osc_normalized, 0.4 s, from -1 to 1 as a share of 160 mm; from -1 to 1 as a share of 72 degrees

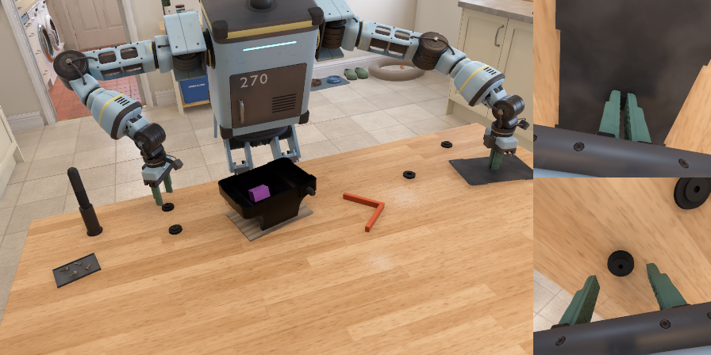R 233 -412 812, 0 0 -100, 86 -50 0, 62. L 449 665 780, -1 1 -100, 98 -21 -1, 7. Base. Camera 1404 -365 1550, -82 21 -53, 29 95 -7

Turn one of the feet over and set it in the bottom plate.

[0.000, 0.000, 0.000, 0.000, 0.000, 0.000, -0.12, -0.020, -0.102, 0.414, 0.002, 0.000, 0.024, 0.99, 0.000, 0.000, 0.000]
